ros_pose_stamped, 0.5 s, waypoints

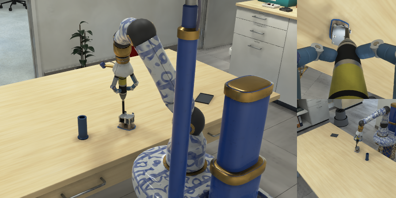R 525 -48 188, 13 -12 -98, 16 -98 14, 29, tips 0 -23 132, 24 9 132, -15 13 131. Base. Camera -744 821 884, 70 -56 -43, -61 -79 3
pose: {position: {x: 0.5255, y: -0.0477, z: 0.1879}, orientation: {x: 0.993, y: 0.082, z: 0.062, w: 0.065}}
gripper: {position: 0.0292}
thumb: {thumb_x: 0.0000, thumb_y: -0.0227, thumb_z: 0.1322}
index: {index_x: 0.0242, index_y: 0.0086, index_z: 0.1319}
middle: {middle_x: -0.0146, middle_y: 0.0127, middle_z: 0.1312}
base: {forward: 0.0000, left: 0.0000, turn_left: 0.000}

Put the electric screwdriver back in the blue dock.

pose: {position: {x: 0.5080, y: -0.0308, z: 0.1818}, orientation: {x: 0.980, y: 0.081, z: 0.119, w: 0.136}}
gripper: {position: 0.0144}
thumb: {thumb_x: 0.0000, thumb_y: -0.0077, thumb_z: 0.1225}
index: {index_x: 0.0022, index_y: -0.0013, index_z: 0.1177}
middle: {middle_x: 0.0034, middle_y: -0.0003, middle_z: 0.1152}
base: {forward: 0.0000, left: 0.0001, turn_left: 0.000}
